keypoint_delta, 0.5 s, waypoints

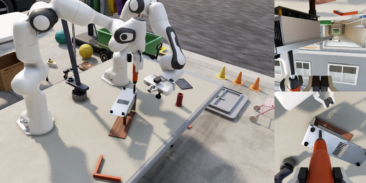R 33 671 1331, 1 100 0, 21 0 -98, 35. L 130 818 1330, -71 20 -68, 69 0 -72, 2. Camera 1012, 3 53 85, 100 -6 0

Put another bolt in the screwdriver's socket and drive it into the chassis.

R499490499508501466494501534 L500500500497500503503500497
